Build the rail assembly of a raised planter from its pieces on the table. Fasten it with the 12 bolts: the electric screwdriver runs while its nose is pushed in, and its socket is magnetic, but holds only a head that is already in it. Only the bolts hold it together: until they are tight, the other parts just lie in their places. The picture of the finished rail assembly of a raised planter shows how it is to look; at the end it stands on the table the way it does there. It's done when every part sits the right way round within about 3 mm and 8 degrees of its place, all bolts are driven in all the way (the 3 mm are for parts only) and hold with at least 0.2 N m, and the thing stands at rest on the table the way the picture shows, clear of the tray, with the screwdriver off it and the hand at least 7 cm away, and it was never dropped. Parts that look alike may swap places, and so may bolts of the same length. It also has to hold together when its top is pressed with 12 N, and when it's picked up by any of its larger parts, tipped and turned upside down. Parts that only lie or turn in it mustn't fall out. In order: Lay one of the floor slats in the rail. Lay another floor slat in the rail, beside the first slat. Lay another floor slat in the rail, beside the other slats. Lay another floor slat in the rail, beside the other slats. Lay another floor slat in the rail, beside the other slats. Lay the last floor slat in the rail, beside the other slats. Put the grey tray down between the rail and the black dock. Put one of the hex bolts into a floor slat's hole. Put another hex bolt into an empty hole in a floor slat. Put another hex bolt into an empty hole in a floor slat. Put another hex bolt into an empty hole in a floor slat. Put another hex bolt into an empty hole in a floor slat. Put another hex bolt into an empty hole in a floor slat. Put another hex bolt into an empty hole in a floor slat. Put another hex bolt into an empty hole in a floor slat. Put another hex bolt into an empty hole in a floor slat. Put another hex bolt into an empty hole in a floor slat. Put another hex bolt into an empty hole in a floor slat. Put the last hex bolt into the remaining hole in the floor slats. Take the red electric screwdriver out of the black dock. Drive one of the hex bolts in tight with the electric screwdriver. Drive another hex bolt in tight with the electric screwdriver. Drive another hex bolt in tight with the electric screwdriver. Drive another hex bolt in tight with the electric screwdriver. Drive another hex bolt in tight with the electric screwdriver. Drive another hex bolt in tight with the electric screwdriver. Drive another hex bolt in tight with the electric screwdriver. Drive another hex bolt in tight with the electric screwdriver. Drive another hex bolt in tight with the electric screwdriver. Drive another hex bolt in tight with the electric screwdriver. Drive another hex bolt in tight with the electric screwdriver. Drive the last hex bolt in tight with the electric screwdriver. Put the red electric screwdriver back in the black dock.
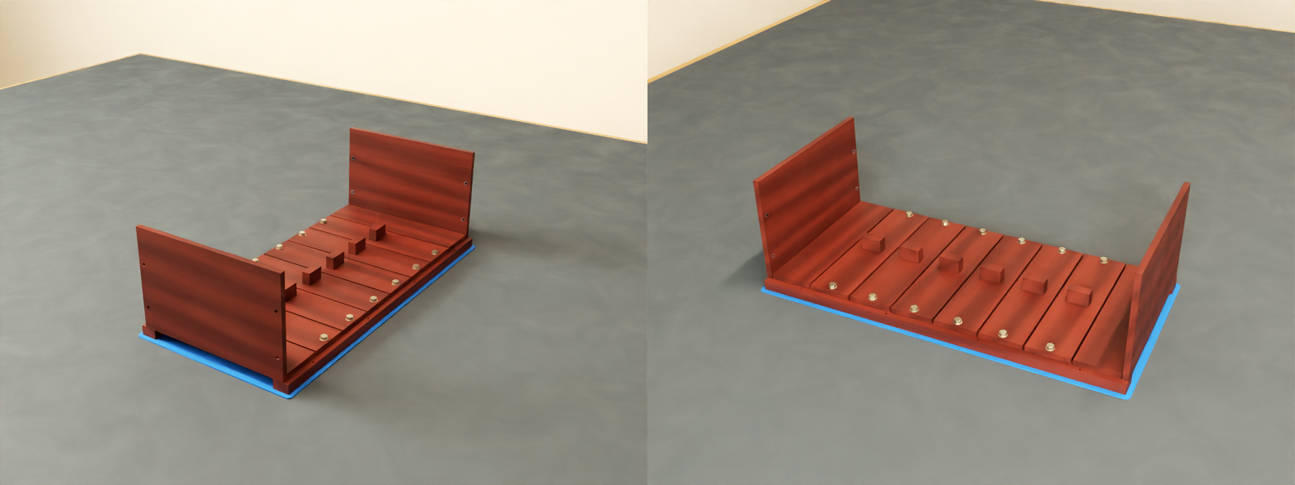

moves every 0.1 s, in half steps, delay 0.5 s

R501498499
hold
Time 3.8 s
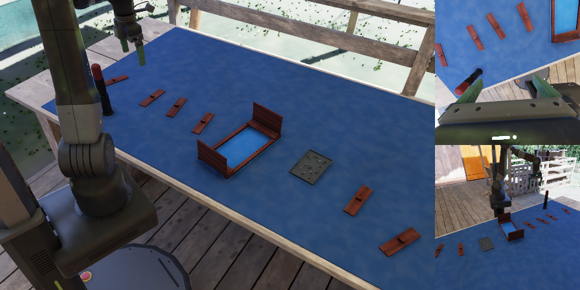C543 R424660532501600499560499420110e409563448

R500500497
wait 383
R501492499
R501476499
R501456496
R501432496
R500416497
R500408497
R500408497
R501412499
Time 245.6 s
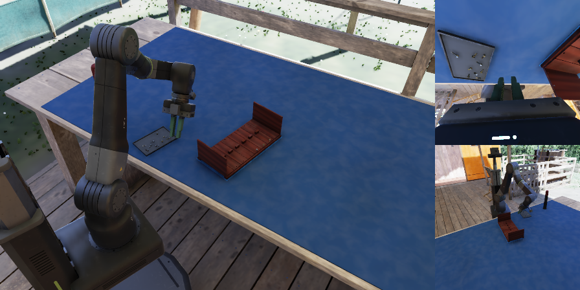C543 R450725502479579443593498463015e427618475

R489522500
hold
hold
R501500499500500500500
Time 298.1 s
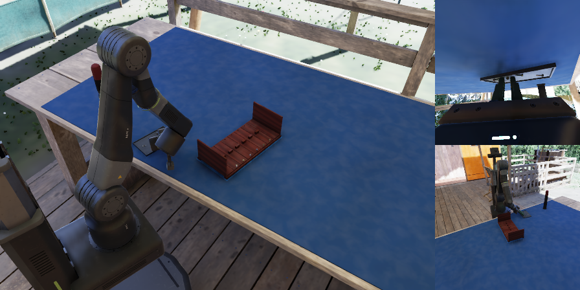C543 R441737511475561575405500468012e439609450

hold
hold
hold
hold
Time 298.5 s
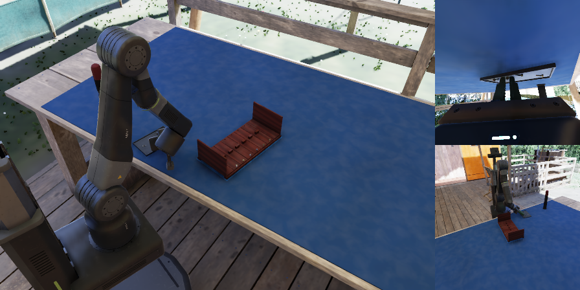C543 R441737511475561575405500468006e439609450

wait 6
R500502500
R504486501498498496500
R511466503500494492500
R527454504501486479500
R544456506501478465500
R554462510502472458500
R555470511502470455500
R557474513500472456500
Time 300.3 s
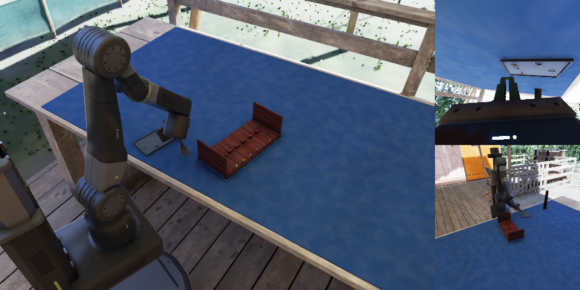C543 R452726513479567571417526451006e429605441

R555482511496466458500
R555484511495466459500
R557488510496468460500
R557490510495466462500
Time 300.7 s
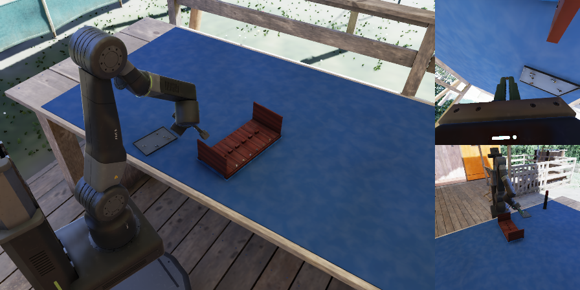C543 R465721516486573567443549434006e427604439

R557494510493464461500
R554498510493464461500
R554500510492464462500
R555506511491464463500
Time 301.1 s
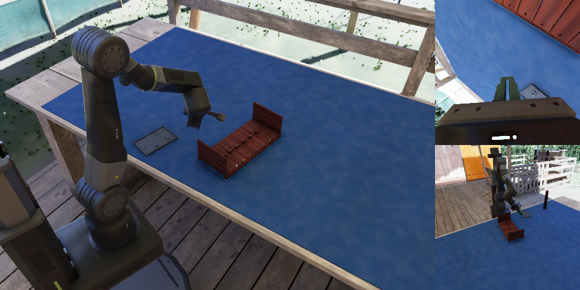C543 R477717518493578562480559422006e428604440

R555508511491464463500
R555512509489464465500
R557514507489462465500
R558516509488462466500
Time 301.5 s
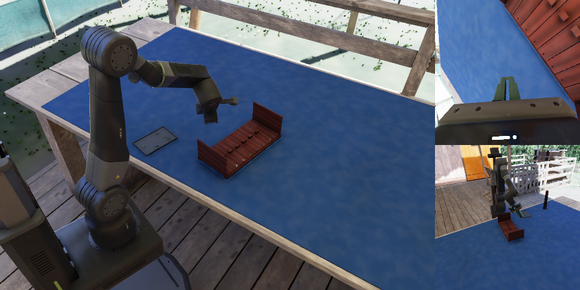C543 R489716520500582557519556419006e432606444

R555514509488462466500
R555514509487462468500
R553516509487462468500
R548526507487466471500
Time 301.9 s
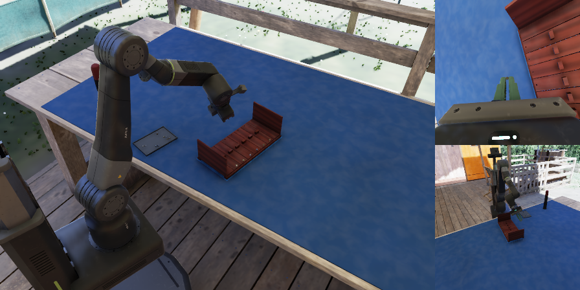C543 R502719523507586551554540426006e438609450

R540534505488472475500
R527536504493480485500
R513534501496490493500
R504522498
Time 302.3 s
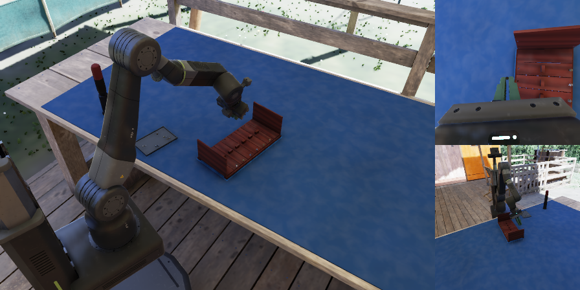C543 R515722525513588545581516444006e444613456

hold
hold
hold
hold
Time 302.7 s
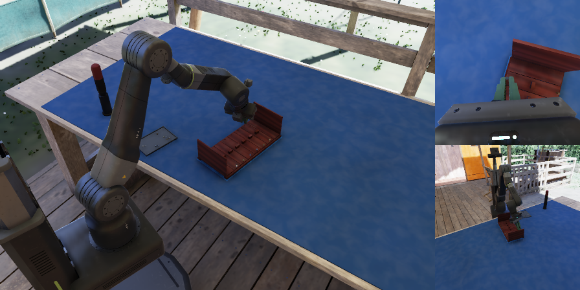C543 R522730526518589542592500460006e450618462

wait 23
R496502499
R494508500
R494510500
R497508500
R499504499
R499504499
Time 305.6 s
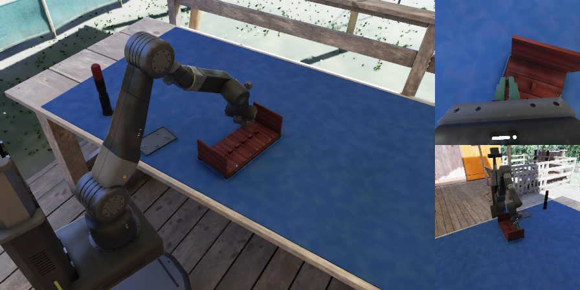C543 R523732526519589541592499460006e452619463

hold
R497500500
R499500501
hold
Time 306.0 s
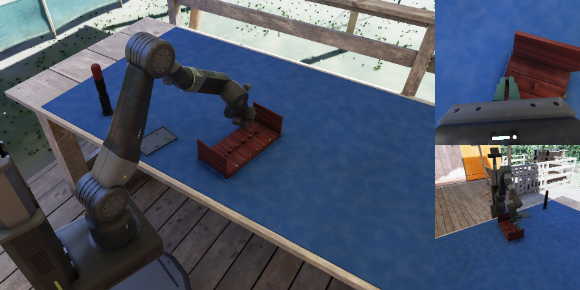C543 R522734527519589541592499460006e452620464

R500502500
R501502499
hold
R498502496
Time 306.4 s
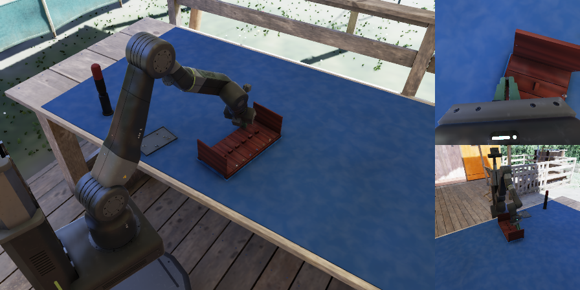C543 R522734527519589541592499460006e452620464

hold
R499504499
hold
hold
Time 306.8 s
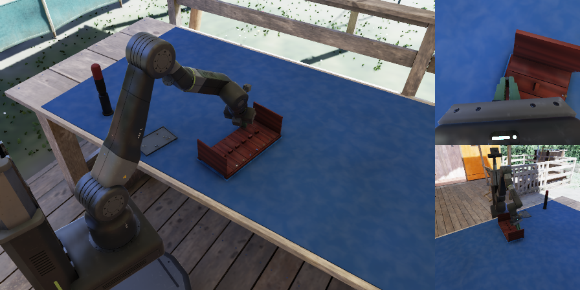C543 R522734527519589542592499460006e452620464

hold
hold
hold
hold
